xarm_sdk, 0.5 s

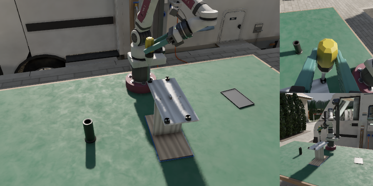R 268 -49 350, -34 -78 -53, -92 40 1, 33. Camera 1079 -308 745, -78 22 -58, 27 96 0
arm.set_servo_cartesian([268.5, -49.3, 350.0, 179.4, -58.0, -113.1])
arm.set_gripper_position(347)

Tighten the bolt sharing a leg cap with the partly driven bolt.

arm.set_servo_cartesian([268.2, -50.4, 347.4, 179.5, -58.2, -113.2])
arm.set_gripper_position(0)
